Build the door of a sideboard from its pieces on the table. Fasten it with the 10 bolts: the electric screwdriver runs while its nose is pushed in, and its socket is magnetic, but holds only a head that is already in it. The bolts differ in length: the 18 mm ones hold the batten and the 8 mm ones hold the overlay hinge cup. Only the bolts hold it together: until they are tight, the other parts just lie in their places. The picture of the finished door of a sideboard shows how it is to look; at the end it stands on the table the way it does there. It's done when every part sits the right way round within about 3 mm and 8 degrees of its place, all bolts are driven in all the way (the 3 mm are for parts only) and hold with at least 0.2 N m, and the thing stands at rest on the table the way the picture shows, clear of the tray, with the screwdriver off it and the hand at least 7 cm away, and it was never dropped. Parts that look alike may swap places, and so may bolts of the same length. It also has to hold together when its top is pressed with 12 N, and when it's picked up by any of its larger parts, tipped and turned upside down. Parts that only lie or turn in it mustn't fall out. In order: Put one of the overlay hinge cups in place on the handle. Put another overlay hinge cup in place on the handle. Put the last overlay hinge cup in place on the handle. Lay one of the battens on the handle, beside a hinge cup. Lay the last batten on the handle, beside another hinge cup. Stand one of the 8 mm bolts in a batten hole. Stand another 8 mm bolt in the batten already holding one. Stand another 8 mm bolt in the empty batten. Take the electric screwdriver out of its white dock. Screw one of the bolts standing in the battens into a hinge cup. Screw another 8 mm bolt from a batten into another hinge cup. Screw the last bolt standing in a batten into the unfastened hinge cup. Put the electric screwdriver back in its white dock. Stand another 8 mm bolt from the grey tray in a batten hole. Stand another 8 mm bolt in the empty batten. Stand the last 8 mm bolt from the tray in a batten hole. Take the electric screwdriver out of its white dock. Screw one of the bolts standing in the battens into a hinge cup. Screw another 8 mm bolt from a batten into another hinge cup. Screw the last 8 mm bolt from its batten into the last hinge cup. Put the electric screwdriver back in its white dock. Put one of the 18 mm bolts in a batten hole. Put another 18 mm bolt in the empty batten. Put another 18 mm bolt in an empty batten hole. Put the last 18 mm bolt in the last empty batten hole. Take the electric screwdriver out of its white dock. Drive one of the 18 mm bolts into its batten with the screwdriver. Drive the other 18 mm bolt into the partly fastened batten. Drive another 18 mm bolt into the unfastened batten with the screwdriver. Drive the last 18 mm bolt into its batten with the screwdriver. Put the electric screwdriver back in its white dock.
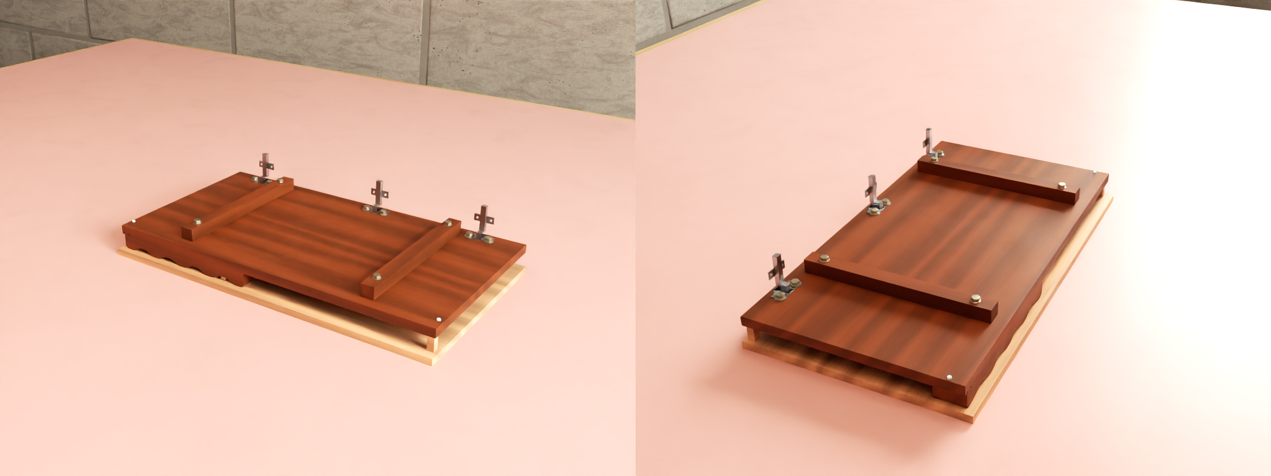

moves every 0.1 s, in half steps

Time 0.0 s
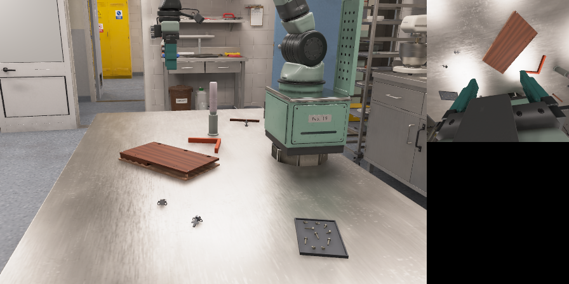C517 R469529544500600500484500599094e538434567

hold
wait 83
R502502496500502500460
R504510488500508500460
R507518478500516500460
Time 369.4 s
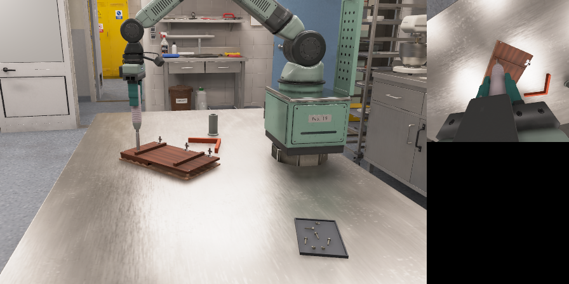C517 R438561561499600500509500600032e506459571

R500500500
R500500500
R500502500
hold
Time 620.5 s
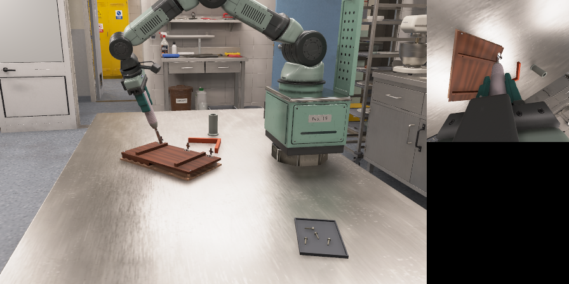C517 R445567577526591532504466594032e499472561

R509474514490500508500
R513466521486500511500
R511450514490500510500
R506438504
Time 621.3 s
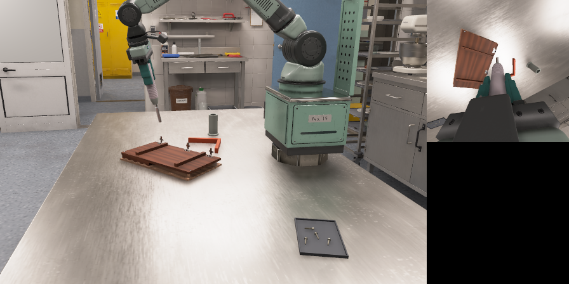C517 R447543581519596522506477597032e511454569

R509418526486500511500
R511436536479502515500
R511492538477500517500
R509542534479500515500
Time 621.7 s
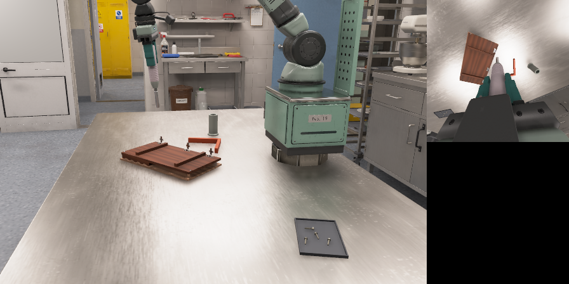C517 R449532588508599509508491599032e520444577

R507580524486500509500
R505588516490500508500
R504586508
R502576504498500502500
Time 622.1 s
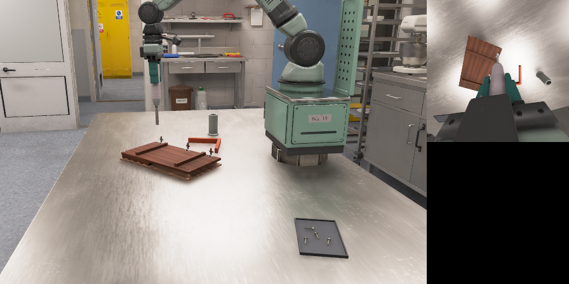C517 R450549591502600501508499600032e517447581

R500566500
R500552500
R500534502
R500522502
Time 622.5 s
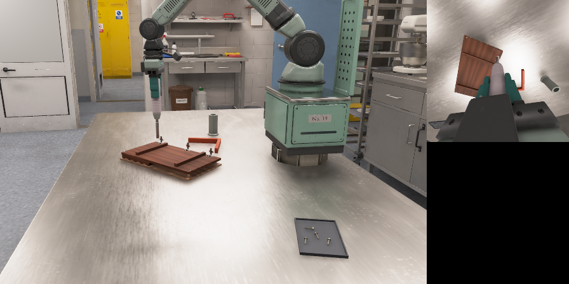C517 R450561592502600500508499600032e512451582

hold
R500502500
R500498500
hold
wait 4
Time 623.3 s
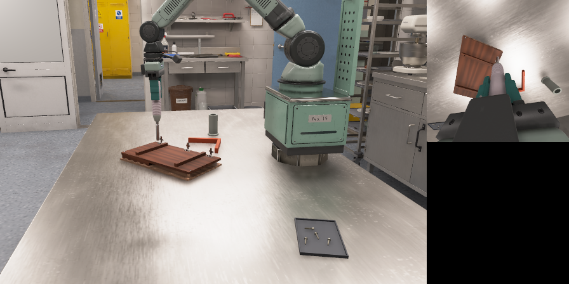C517 R450562592502600501508499600032e512452582

R500498500498500502500
hold
R500498500500500500500
hold
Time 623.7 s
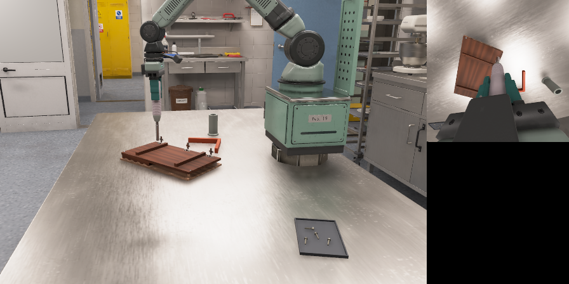C517 R450562592502600500508500600032e512452582

hold
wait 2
R502502500
R502504500
R502506502
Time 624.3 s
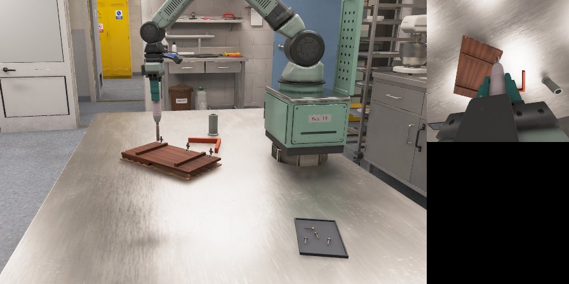C517 R451563592502600500508500600032e512452582

R502506502
R502506502
R500504500
R500502500
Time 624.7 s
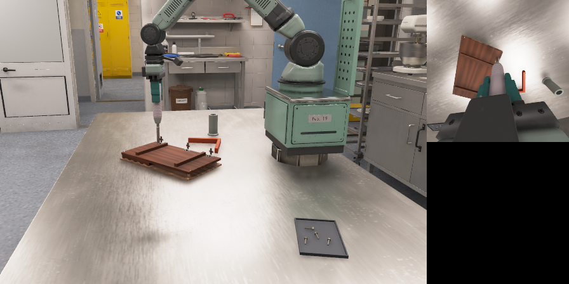C517 R451564592502600500508500600032e511453582

R500502500
R500502500
R500502500
hold
hold
hold
R500500500
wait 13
R500502500
R500504500
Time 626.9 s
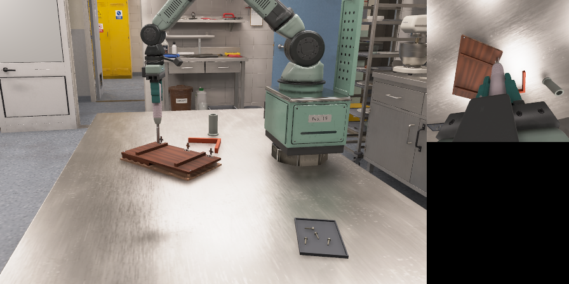C517 R451565592502600500508500600032e511453582

R500506500
R500508498
hold
R500506498
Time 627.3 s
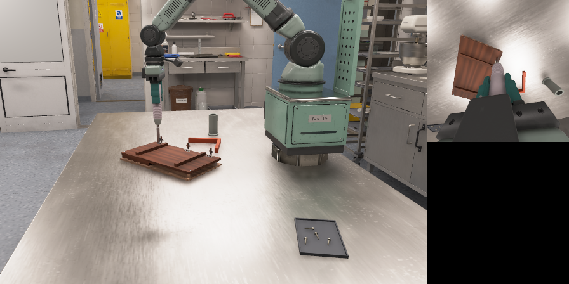C517 R451565592502600501508499600032e511453582

hold
hold
R500500500
hold
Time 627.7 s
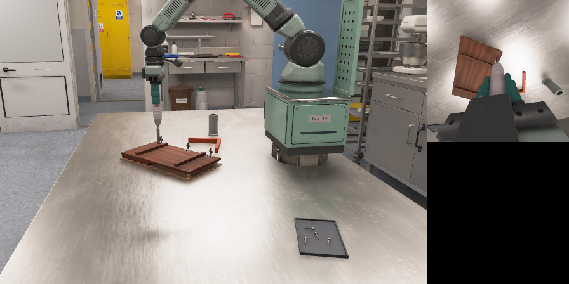C517 R451565592502600500508499600032e511453582

R500500500
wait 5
R498504498
R498506498
hold
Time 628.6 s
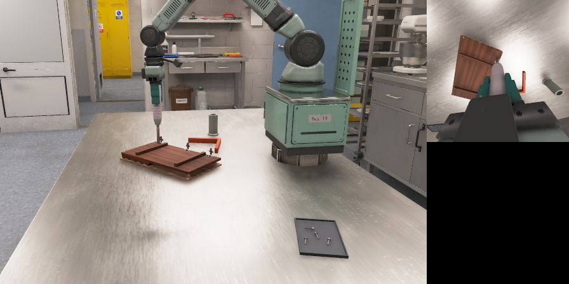C517 R451566592503600501508499600032e510453582

R500506500
hold
R500504500
hold
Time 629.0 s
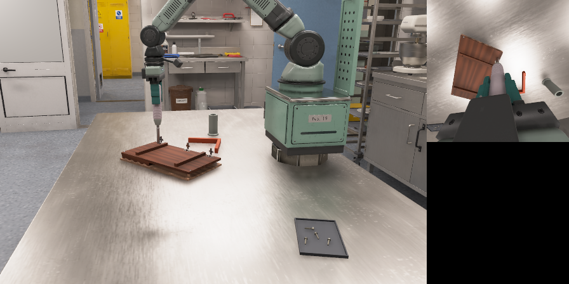C517 R451566592502600500507499600032e510453582

hold
R500506498
hold
hold
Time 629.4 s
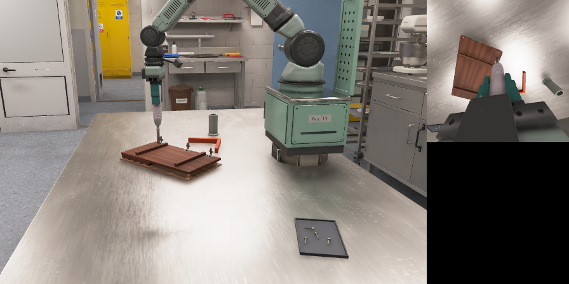C517 R451566592502600501508499600032e510454582

R500504500
hold
hold
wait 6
R500502500
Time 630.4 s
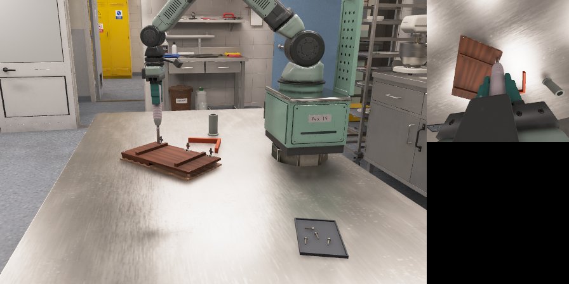C517 R451566592502600500508499600032e510453582

R500500500
R496500496502500498500
R490500488508500494500
R485502479514500489500
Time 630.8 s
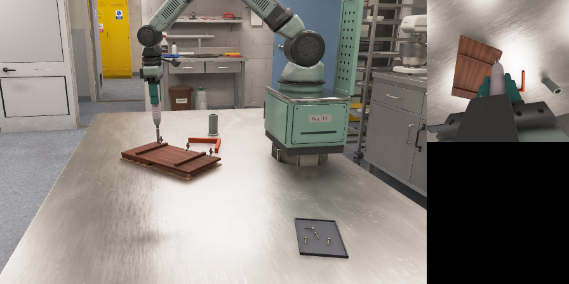C517 R449565590506600505508495600032e509454580

R479504473519500487500
R477506471521500485500
R477508469521500485500
R479510471521500485500
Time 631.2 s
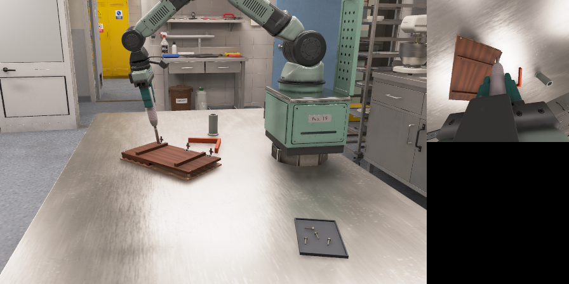C517 R445566584518596520506479598032e503463570

R479512471521500485500
R481512475517500487500
R483510479514500491500
R490506488506500494500
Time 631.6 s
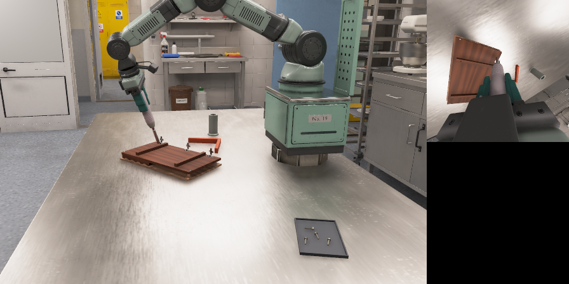C517 R441568580527591532503466594032e498475562

R494500494502500498500
R498496498
R498494498
hold
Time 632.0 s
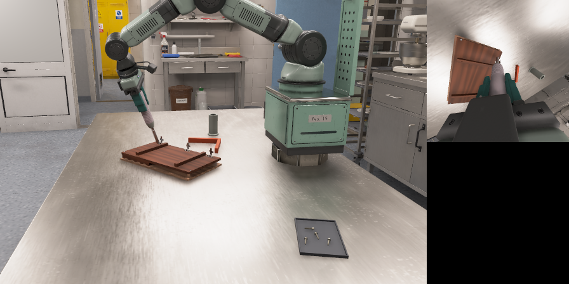C517 R441568579527591532503466594032e497476561

hold
hold
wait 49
R502494502
R502488504498500502500
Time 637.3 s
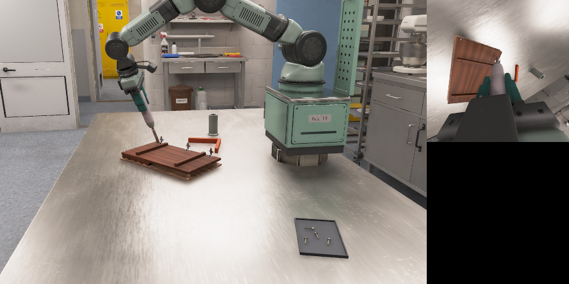C517 R441567580527591532503466594032e498475561

R508478510494500506500
R513472519488500510500
R505462526486502509500
R487452530492504508500
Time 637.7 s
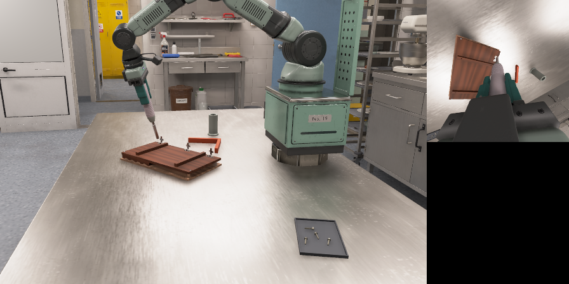C517 R442561584521595524506475597032e501467566

R464450543496504504500
R450456562496506504500
R445462584496510504500
R451466588496512504500
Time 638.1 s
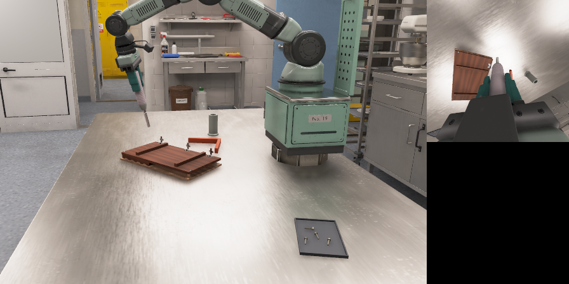C517 R433552597520596520512478597032e499469574

R463474593496512506500
R474478597494510506500
R488480606494512506500
R504484602494512506500
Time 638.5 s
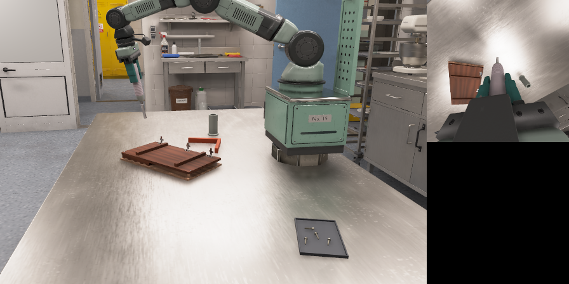C517 R428548617518597514521482596032e496475588

R520484601496512508500
R536484599496512508500
R551486590496510506500
R563488582496510506500
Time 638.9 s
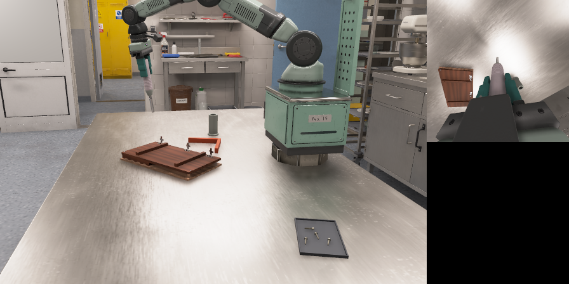C517 R436546637513599509529487595032e500469599

R575488573496512506500
R586488565496512506500
R590490551496510506500
R597492542496510506500
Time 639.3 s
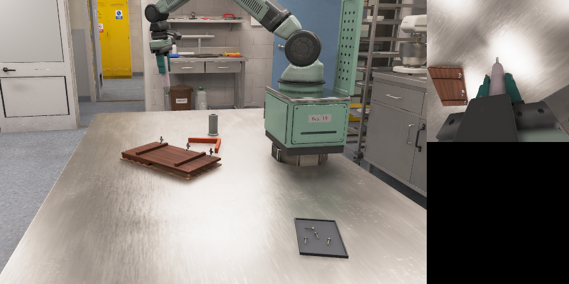C517 R454544649509599505537492593032e511457605

R601494528496510504500
R603494518496510504500
R606496508496508504500
R606496500496508504500
